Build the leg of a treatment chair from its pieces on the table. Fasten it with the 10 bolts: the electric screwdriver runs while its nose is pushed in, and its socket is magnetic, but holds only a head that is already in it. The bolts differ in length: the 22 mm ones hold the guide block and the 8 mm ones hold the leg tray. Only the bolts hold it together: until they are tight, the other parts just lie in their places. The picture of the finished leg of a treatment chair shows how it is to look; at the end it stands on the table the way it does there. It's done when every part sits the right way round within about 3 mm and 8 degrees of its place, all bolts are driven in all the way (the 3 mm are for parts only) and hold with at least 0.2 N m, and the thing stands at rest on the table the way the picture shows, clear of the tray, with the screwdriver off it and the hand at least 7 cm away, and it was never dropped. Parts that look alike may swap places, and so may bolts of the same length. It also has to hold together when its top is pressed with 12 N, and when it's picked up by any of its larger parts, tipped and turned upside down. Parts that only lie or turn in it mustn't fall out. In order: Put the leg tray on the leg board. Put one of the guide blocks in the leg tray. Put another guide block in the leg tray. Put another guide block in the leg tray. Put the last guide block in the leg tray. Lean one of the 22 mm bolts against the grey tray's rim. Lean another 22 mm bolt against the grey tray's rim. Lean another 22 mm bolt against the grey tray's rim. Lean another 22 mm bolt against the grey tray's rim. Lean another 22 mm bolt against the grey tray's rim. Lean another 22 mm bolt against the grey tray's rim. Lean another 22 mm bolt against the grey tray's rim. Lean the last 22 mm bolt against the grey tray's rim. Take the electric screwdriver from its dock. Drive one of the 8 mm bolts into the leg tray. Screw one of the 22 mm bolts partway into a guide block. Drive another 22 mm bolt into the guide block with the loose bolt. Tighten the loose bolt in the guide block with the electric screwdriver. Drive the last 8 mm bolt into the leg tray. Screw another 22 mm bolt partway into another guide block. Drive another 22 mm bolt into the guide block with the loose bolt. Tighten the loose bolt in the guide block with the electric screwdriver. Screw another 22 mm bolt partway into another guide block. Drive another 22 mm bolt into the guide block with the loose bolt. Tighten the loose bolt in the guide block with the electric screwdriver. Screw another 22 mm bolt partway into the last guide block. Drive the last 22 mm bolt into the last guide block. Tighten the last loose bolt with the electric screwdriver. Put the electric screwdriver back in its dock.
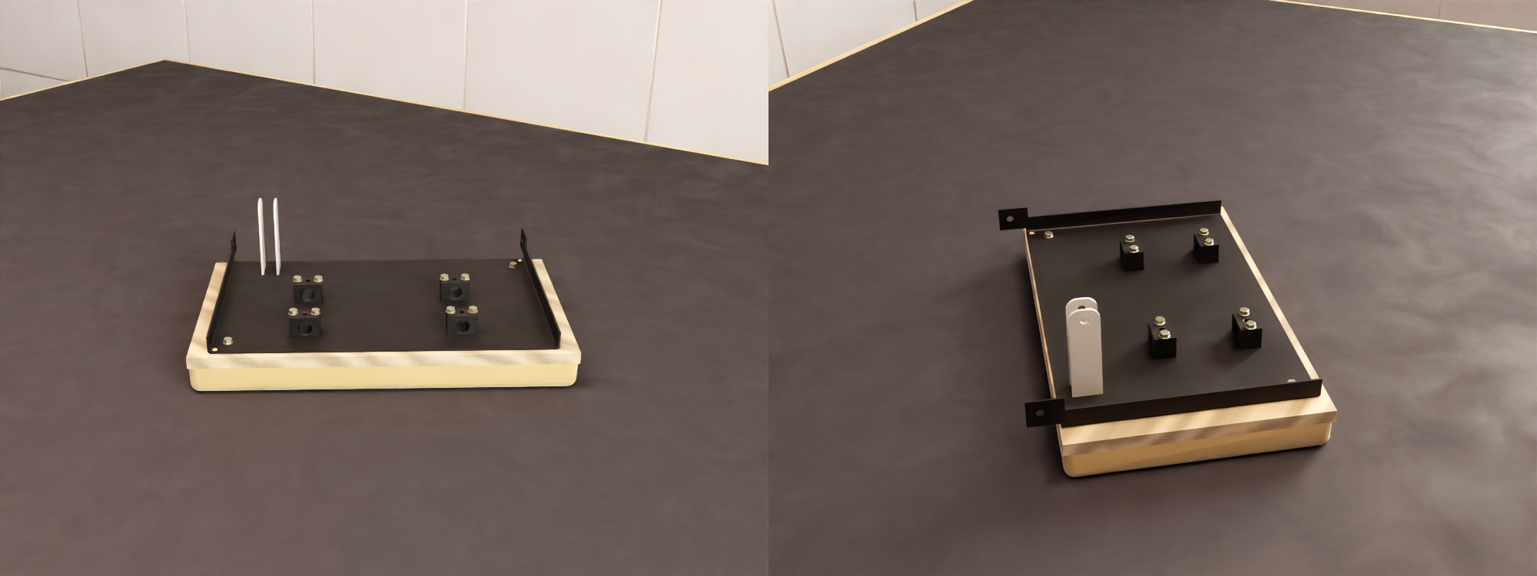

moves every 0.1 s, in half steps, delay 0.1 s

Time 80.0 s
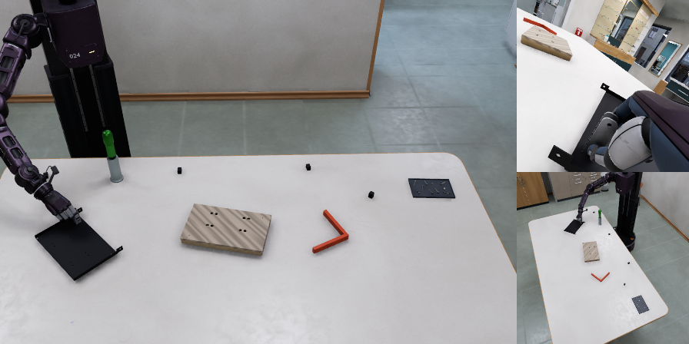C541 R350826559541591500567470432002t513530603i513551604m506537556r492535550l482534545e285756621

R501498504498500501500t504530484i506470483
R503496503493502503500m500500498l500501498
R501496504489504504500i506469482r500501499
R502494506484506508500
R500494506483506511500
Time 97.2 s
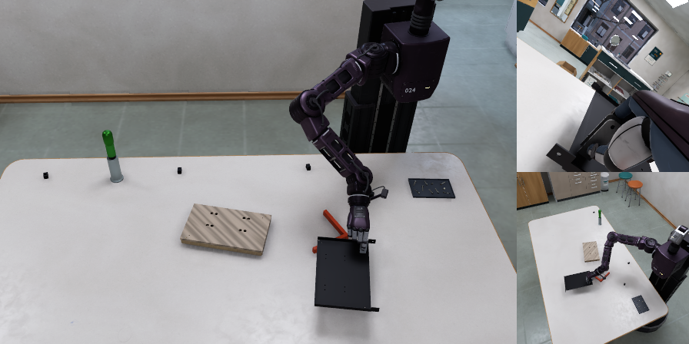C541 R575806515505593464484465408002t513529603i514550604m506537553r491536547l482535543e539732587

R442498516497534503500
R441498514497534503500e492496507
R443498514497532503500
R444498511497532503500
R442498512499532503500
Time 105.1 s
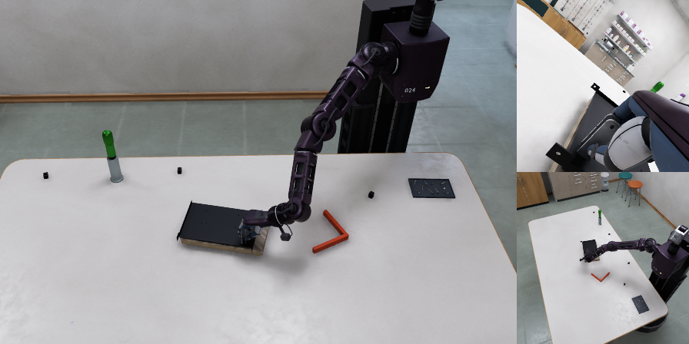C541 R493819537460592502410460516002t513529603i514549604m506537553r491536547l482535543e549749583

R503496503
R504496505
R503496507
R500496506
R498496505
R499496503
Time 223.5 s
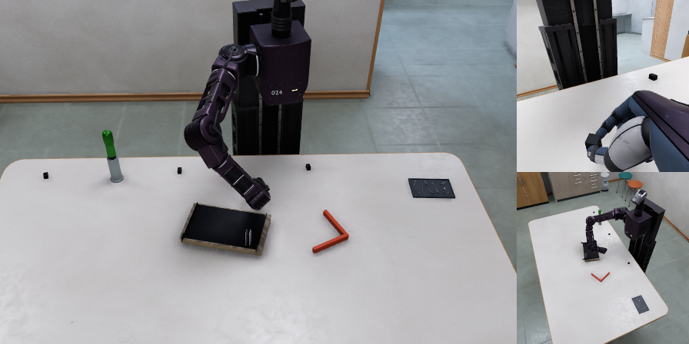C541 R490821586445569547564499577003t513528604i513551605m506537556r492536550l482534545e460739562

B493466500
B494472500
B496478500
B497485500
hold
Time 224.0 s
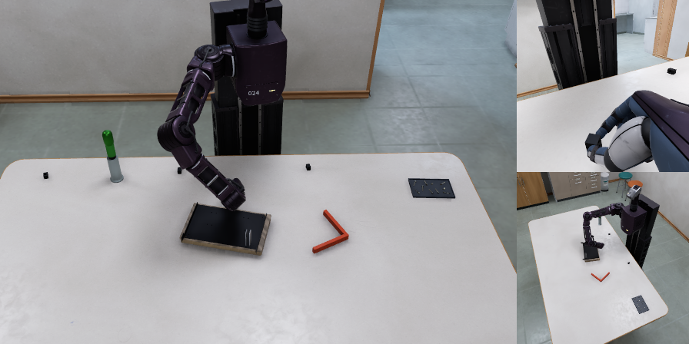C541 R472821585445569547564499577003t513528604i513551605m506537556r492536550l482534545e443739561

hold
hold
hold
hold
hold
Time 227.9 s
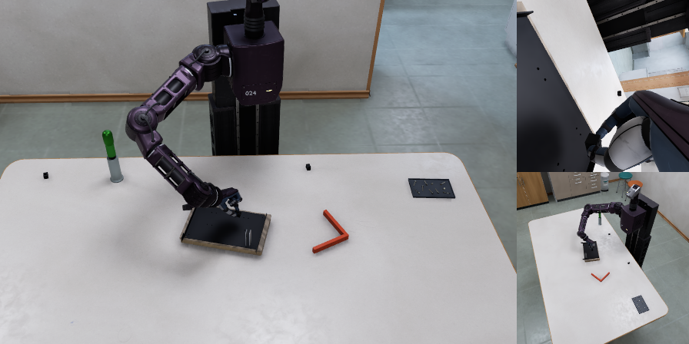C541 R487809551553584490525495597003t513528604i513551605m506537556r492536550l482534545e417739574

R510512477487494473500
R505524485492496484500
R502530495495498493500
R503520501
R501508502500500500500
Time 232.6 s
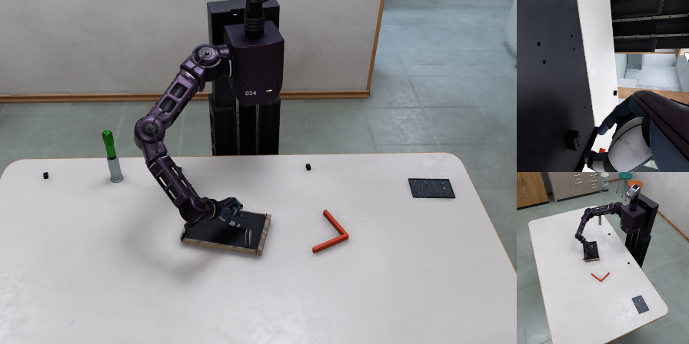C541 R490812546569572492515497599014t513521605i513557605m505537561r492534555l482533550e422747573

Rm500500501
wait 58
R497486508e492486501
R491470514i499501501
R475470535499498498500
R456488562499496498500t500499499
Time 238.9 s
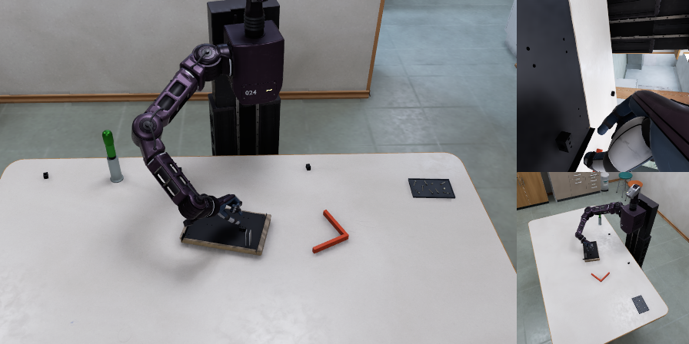C541 R489809547569572491515497599014t513521605i513558605m505537562r492534555l482533550e420744573

R440504583499494498500t500499500
R436508589499494498500
R436508589499494496500t500499500i500500499
R436508589499494496500i500501499
R438510589499494498500t500499500
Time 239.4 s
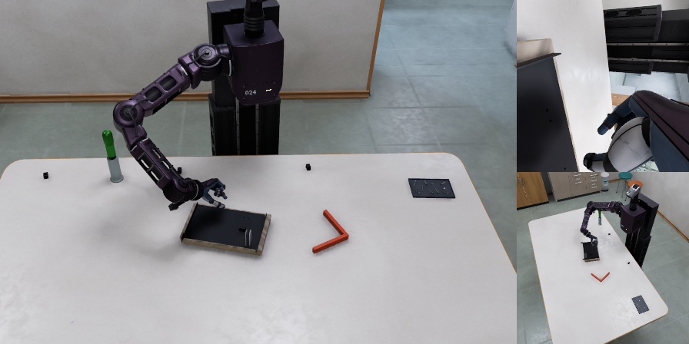C541 R475809567571570493511498599015t513520605i512559605m505537562r492534555l482533550e405740585

R438512589499492498500
R438512589t500499500
R436510589501494497500t500499500i500501500
R434508590501494497500
R432508591499492498500t500499500
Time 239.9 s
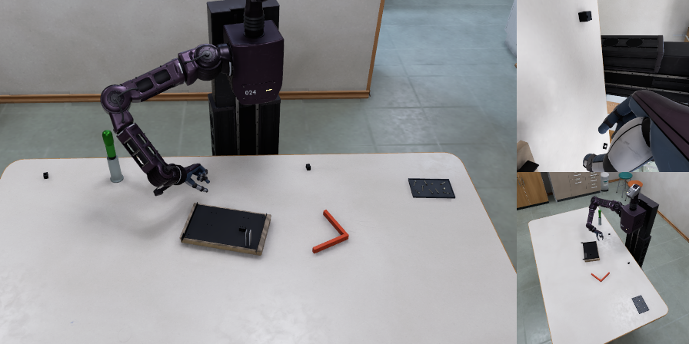C541 R459812589572569496507499600017t512518605i513560605m505537562r492534555l482533550e393736600

R435510592499492498500
R438508589499494498500
R437510587499494498500
R436512585499494498500
R438514584500494500500
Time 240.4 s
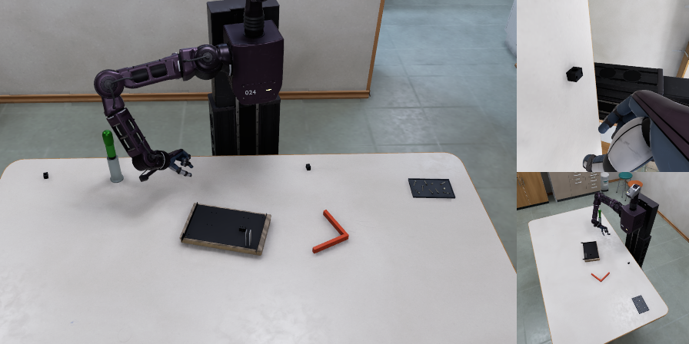C541 R443814611574567499501500600018t512518605i513561605m505537562r492534555l482533550e387729613

R441512579500494500500e491484531
R455518561
R474528534500496500500
R490526513500498500500
hold
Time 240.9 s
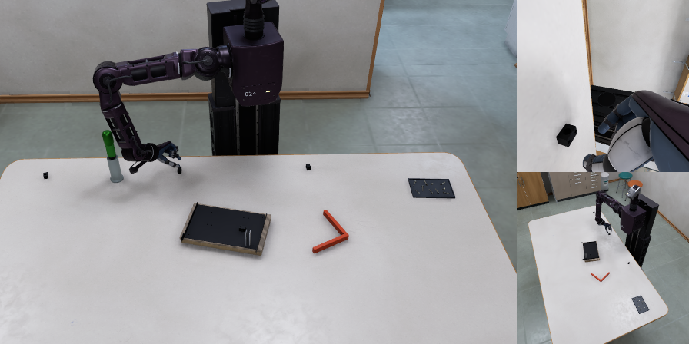C541 R432819626575567501498500600018t512518605i513561605m505537562r492534555l482533550e386726618

hold
hold
hold
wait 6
R502500499
R504510499
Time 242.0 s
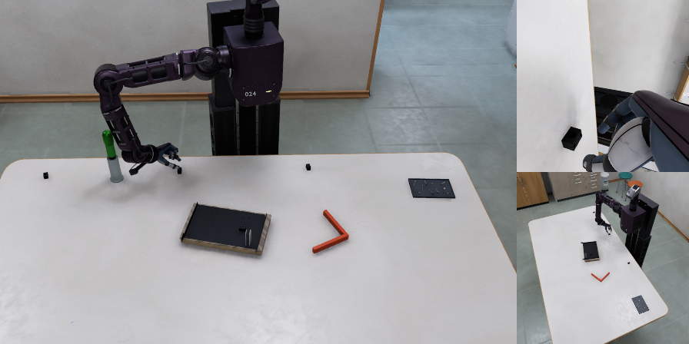C541 R432820626575567502498500600018t512518605i513561605m505537562r492534555l482533550e386728617

R503522497
R502528495
R500524496
R501520497501498502500
R502518499
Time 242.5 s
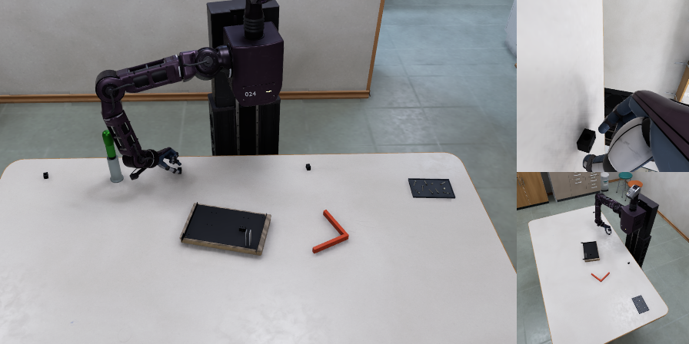C541 R432825625575567502498500600018t512518605i513561605m505537562r492534555l482533550e387732614

R502512499
hold
hold
Rt500503500i500499500
Rt500504500i500498500
Rt501507499i501495499m500500498r500500498l500501498
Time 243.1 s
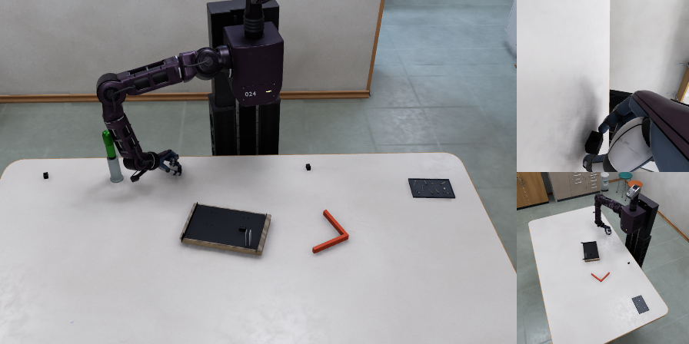C541 R432827625574567502497500600017t512519605i513560605m505537562r492534555l482533550e388734612

Rt501506499i501494499m500500497l501500498
Rr500500497l501500498
Rt500503499i500497500m500500497l500500498
Rt500503499m500500497r500500498l500500498
Ri500497500r500500498
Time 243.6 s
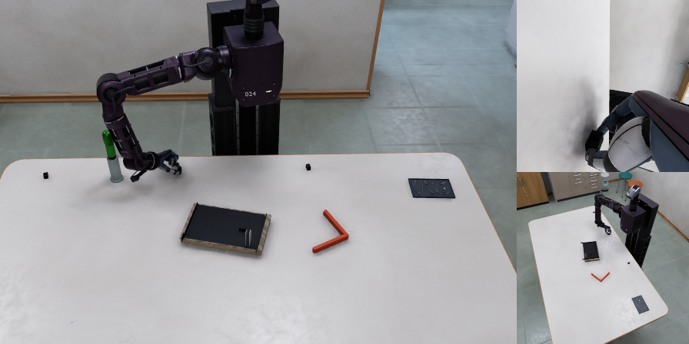C541 R432827625574567502497500600009t513524604i513556604m505537559r492533553l482533547e388734613

R503500501t500503500m500500498r500501498l500501499
Ri500496499l500501499
Rt500504500
Rt500505499i500496499r500501499
hold
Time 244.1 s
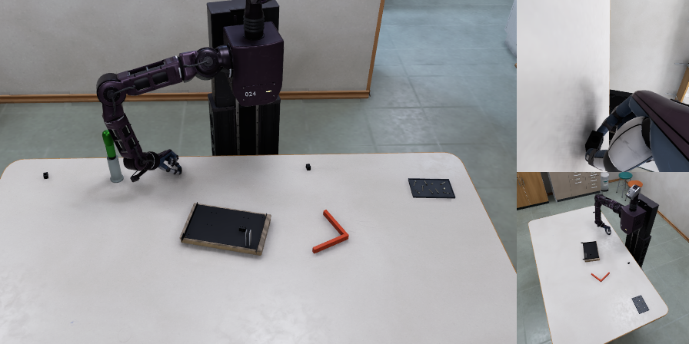C541 R432827625574567502497500600009t513525604i513555605m505537556r492534550l482534545e388734613

hold
Ri501496499
hold
hold
R502494499501502502500
R506478500502502506500
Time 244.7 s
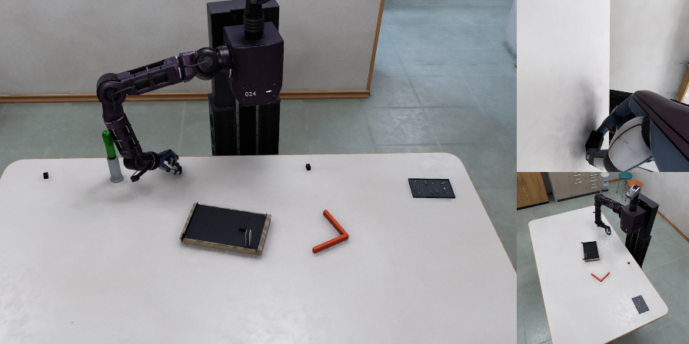C541 R432827625574567502497500600008t513525604i513555605m505537556r492535550l482534545e388734612

R511464502505504513500
R519460504511504522500
R520466503514504531500
R520472503514500535500
R520478501511498539500
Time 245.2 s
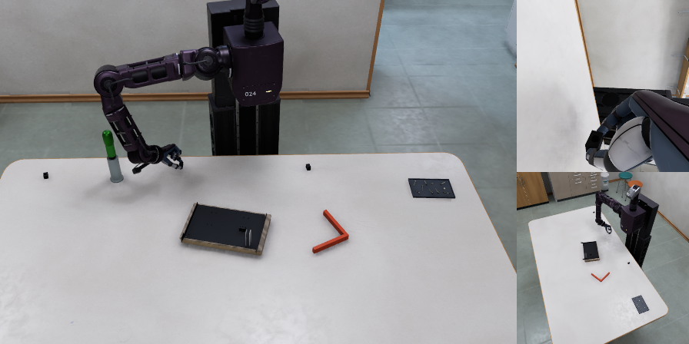C541 R435821626565576505500494600008t513525604i513555605m505537556r492535550l482534545e386728616

R520484501511496539500
R518488502508494538500
R513490501508492538500
R513490501506490538500
R513492499504490539500
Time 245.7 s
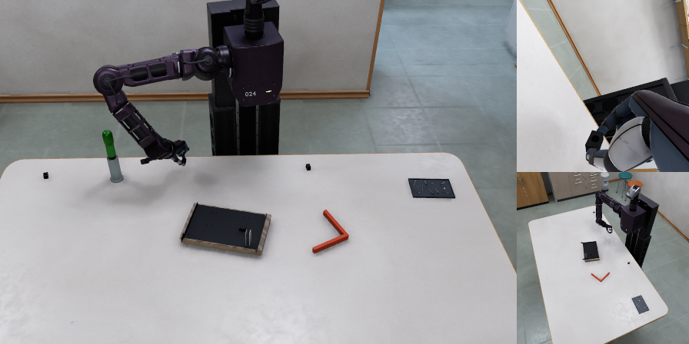C541 R438819626537592513499486599008t513525604i513555605m505537556r492535550l482534545e386728616

R513494499504490539500
R511496500502490538500
R509498501502488538500
R509498501502488538500
R509498501502488538500
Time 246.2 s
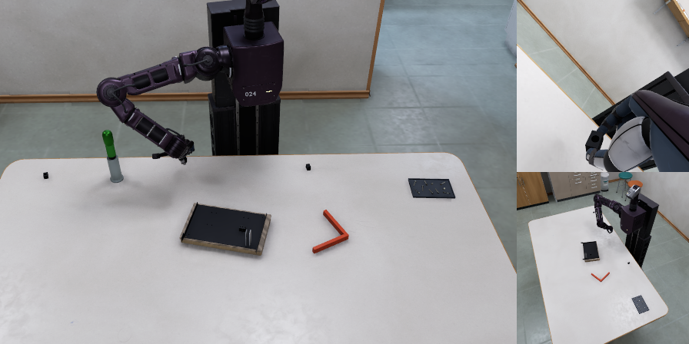C541 R439819627509598518496483598008t513525604i513555605m505537556r492535550l482534545e389735609

R511498500500488539500e535544446
R511500502500488539500t501504499e547538432
R509502501498488539500e558530417
R507502502498486539500e568524416
R504504499496486538500e575524417
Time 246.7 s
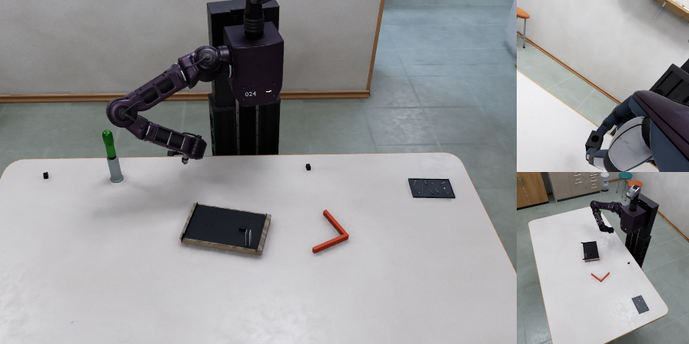C541 R439820627473595517491480598008t513525604i513555605m505537556r492535550l482534545e399745594

R504504500496488538500e579526426
R503508501495490536500e580528436
R501510502493490537500e582528446
R498514501486494536500e578526457
R496520500482498531500e565522468
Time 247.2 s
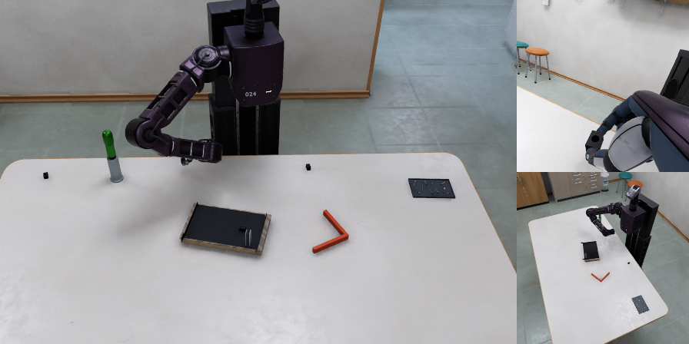C541 R438822627443582509488481597008t513525604i513555605m505537556r492535550l482534545e418751577

R490526495478508519500e532508483
R487530494477514507500
R488532496480516499500
R492526501487512494500
R496516501t500504499
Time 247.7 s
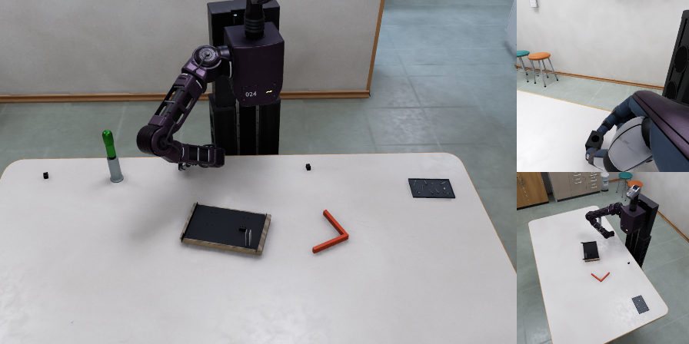C541 R435828625432573500496496600008t513525604i513555605m505537556r492535550l482534545e424754574

hold
hold
hold
Ri500495499
hold
R503504501499500503500
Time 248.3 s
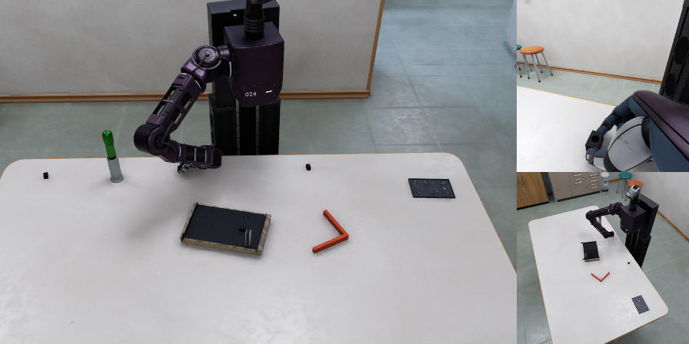C541 R434830625433575500498499600008t513525604i513555605m505537556r492535550l482534545e422754575

R502508499
hold
hold
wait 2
R503500501500502500500
hold
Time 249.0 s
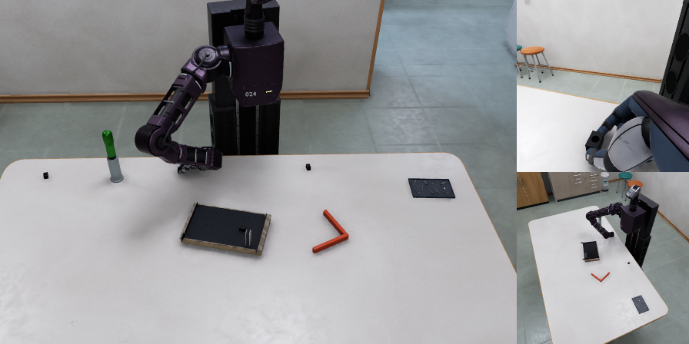C541 R434831625433574500498499600008t513525604i513555605m505537556r492535550l482534545e423755575

hold
R501500502
R501502502
hold
R502502499
hold
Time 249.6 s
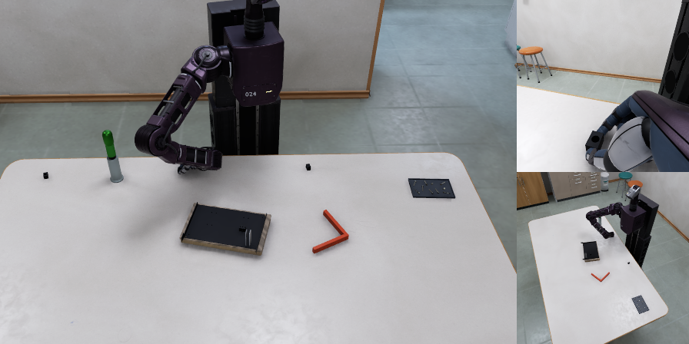C541 R434832625433574500499499600008t513525604i513555605m505537556r492535550l482534545e423755575

R502502499
hold
R503502501t500504499
R503502501
hold
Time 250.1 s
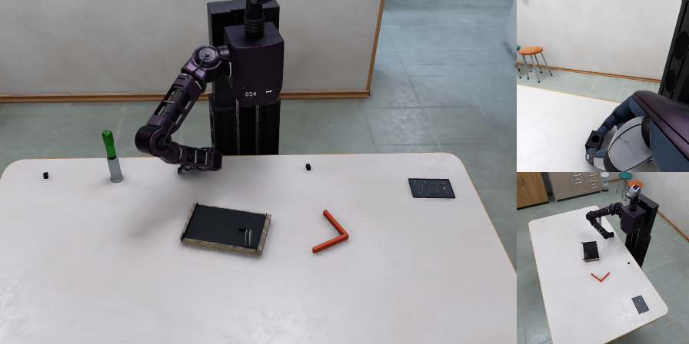C541 R434832625433574500499499600008t513525604i513554605m505537556r492535550l482534545e423755575

hold
Rt499505499
hold
hold
Rt499504499
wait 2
Ri501496499
Rt499501500i500499500
Rt500499500i500501500
Rt500497500i500502500
Rt500498500i500502500
hold
Rt500496500i500503500
hold
Rt500495500
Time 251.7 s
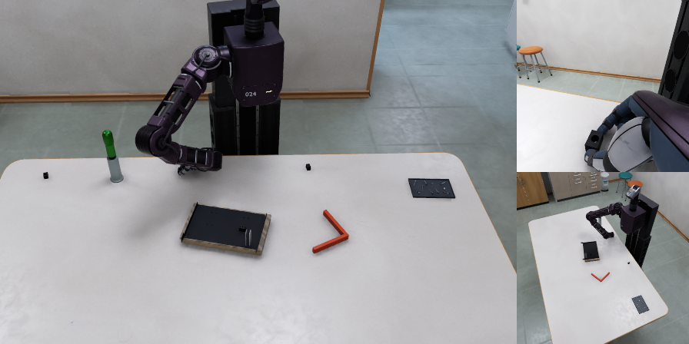C541 R434832625433574500499499600011t513523604i513557605m505537556r492535550l482534545e423755575

Rt499497500
R503498501
R507488502t499500500
R511476500t500499500
R513470499m500500503r500499502l500499502
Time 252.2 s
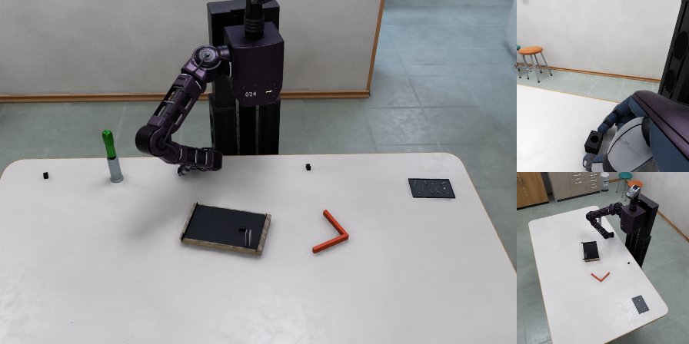C541 R434832625433574500499499600017t513518604i513559605m505537556r492535550l482534545e423755575

R511472500t500499500i500501500m500500505r500498503l500499503
R508482499l500499503
Ri500501500m500500504r500499502l500500503
Rm500500502r500500502
hold
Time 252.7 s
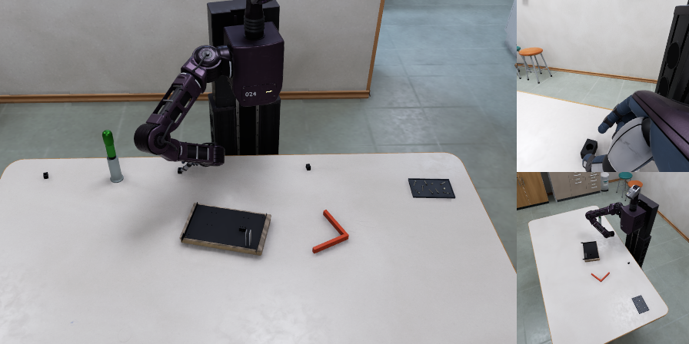C541 R436826625433574500499499600018t513518604i513560605m505537561r492533553l482533549e423753574

hold
Rr500501501
hold
hold
Rr500500501
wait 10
R504490505502500499500
R505472509505500496500
R509468518513502490500
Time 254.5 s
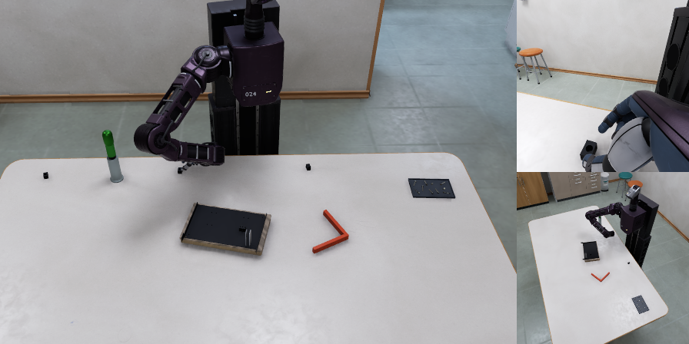C541 R437825625433574501499498600018t513518604i513560605m505537562r492534556l482533550e423752574

R513482529521506483500
R517498538528508478500
R519504542531508475500
R518504540530510473500
R517504538528510472500
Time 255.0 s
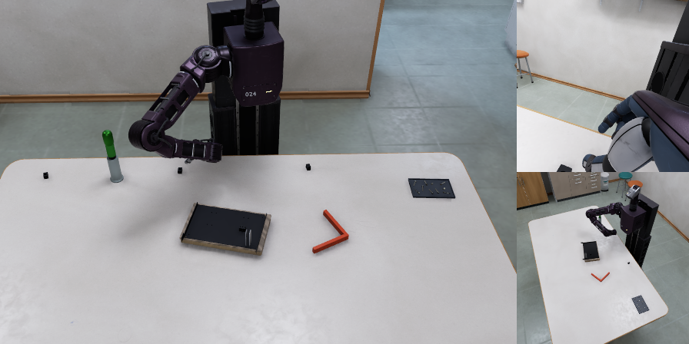C541 R441823634446582519502478598018t513518604i513560605m505537562r492534556l482533550e419751576

R516504535525512471500e465506531
R515504533524512469500e458508540
R513504529522514468500e454506548
R515502526520514469500
R516502524519516467500e462496541
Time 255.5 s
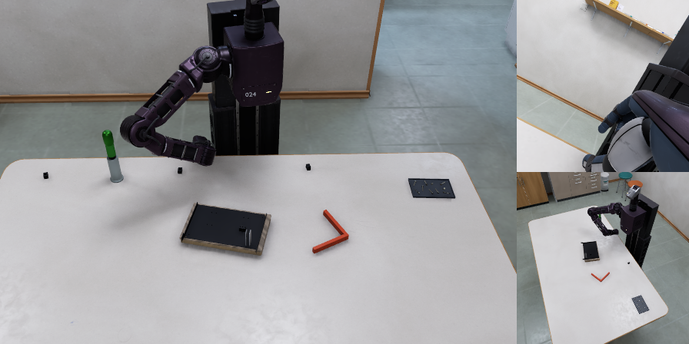C541 R446823643471586541503458591018t513518604i513560605m505537562r492534556l482533550e410753584

R514500520517516466500e462494545
R510502515512518465500
R507502512508518465500
R507502508505518464500
R505500502501518463500
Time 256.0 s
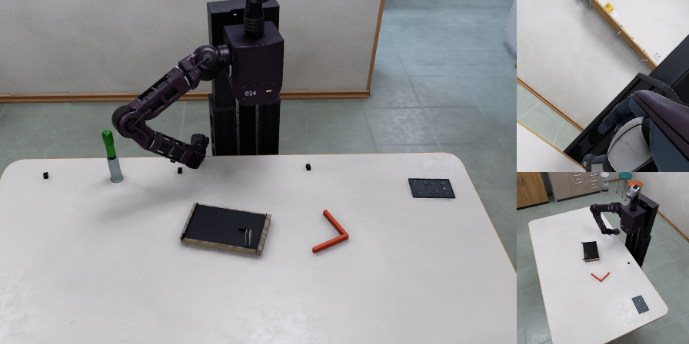C541 R450823647503585552502447585018t513518604i513560605m505537562r492534556l482533550e402751594

R501500497497520465500
R495500493494520464500
R491500488491518465500
R485500482487518466500
R480500476481516469500
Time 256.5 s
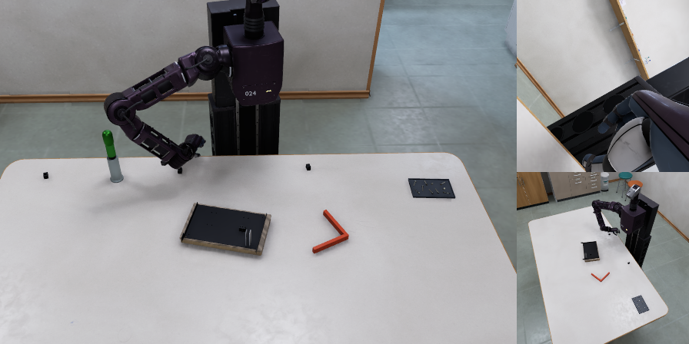C541 R450822645536581546499451587018t513518604i513560605m505537562r492534556l482533550e394745602

R476500471478516470500
R472500468472512472500
R465498466468510474500
R461496461467506476500
R457492457466504479500
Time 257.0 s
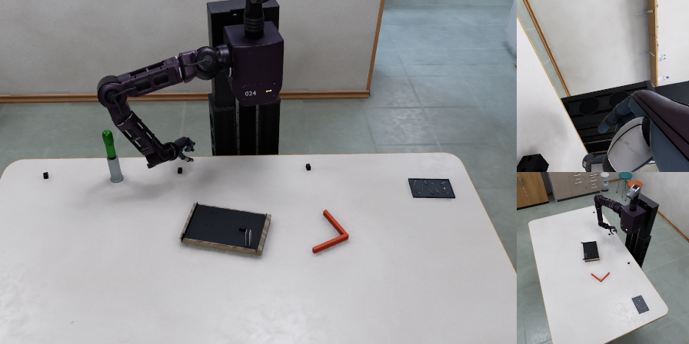C541 R443821636559577524500471596018t513518604i513560605m505537562r492534556l482533550e389735611

R458490454463500482500
R457490457464498486500
R467498466470496490500
R478514476481498495500
R490520487490498497500
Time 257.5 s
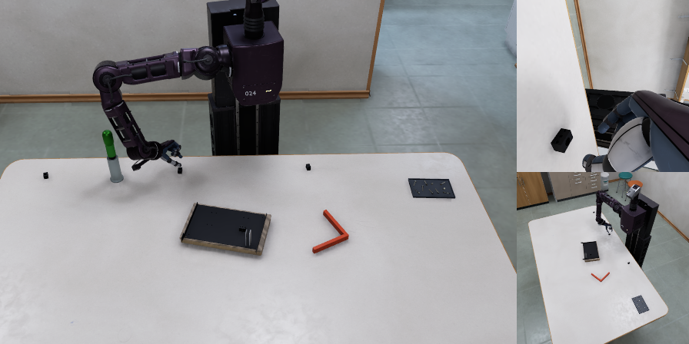C541 R433818626569573504497498600018t513518604i513560605m505537562r492534556l482533550e386725618

R498514494
R502504499
hold
R503500501
hold
hold
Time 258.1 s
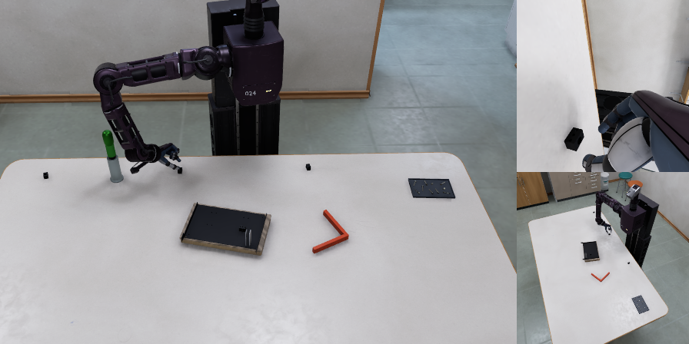C541 R432821625569572502497500600018t513518604i513560605m505537562r492534556l482533550e386727617

R502510499500502500500
R502524499
R500532500
R500530500
R500520500
hold
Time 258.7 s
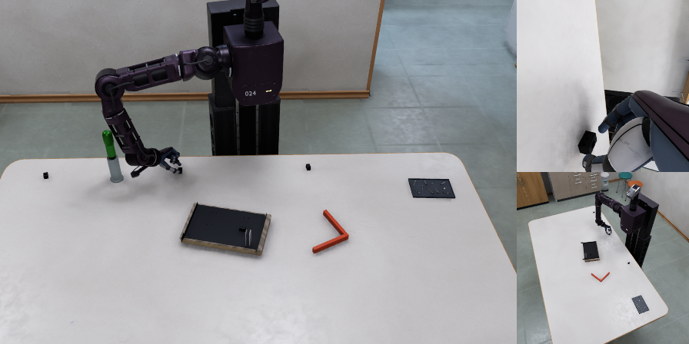C541 R432826625569572502497500600018t513518604i513560605m505537562r492534556l482533550e387731614

R502502499
R502500499t500502500
Rt500503500i500499500
Rt500506500i500496500m500500498r500500498l500500498
Rt500505499i500495499m500500497
Rt500504499i500495499r500500497l501500498
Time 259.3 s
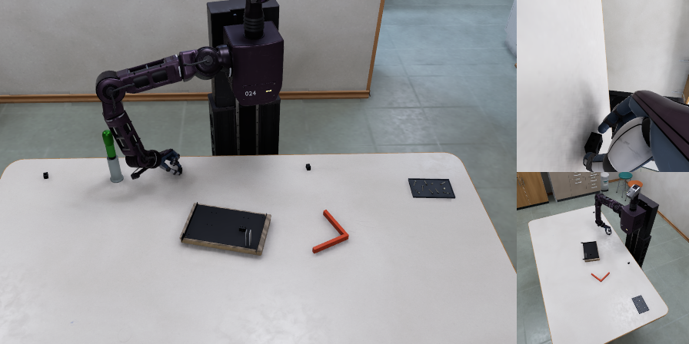C541 R432827625569572502497500600015t513520604i513560605m505537562r492534555l482533549e387732613

Rt500504499i500496499m500500497l501500498
Ri500497500m500500497r500500498
Rr500500498l500500498
Rr500500498
Rt500503500i500497500l500501499
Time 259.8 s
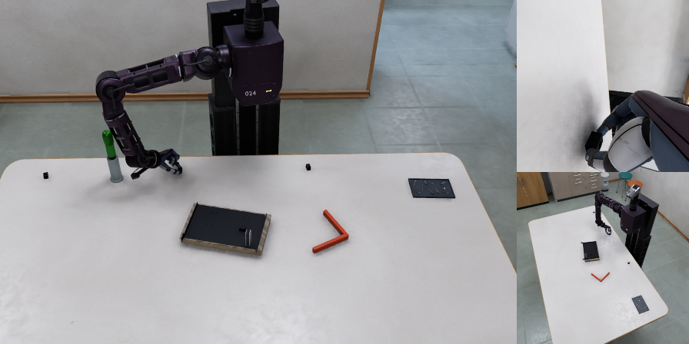C541 R432827625569572502497500600009t513524603i513555604m505537557r492534552l482533546e387732613

Rr500501499l500501499
Rt500504500m500501499r500501499
Rt500505499i500495499
hold
Ri501495499
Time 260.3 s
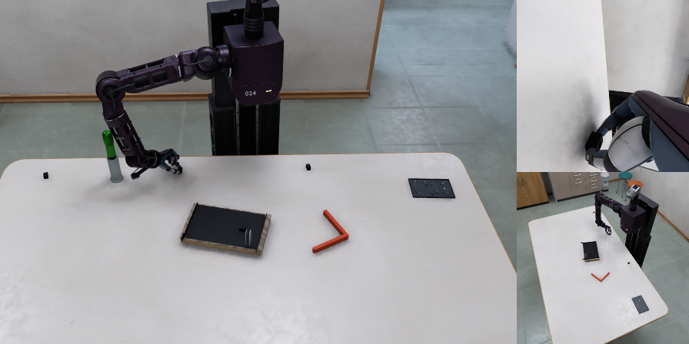C541 R432827625569572502497500600009t513525604i513555605m505537555r492535550l482534545e387732613

hold
hold
hold
R504490499
R505470496503502501500
